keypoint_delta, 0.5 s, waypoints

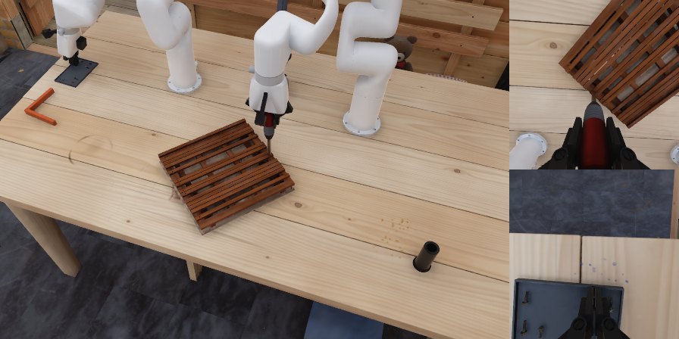R -700 1091 1410, -22 97 8, 30 -1 96, 2. L 33 914 912, 1 100 0, -96 1 26, 32. Camera 1122, -1 78 62, 100 1 0

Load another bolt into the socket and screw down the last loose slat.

R500500500501500505499500496 L501505500530500491469500508
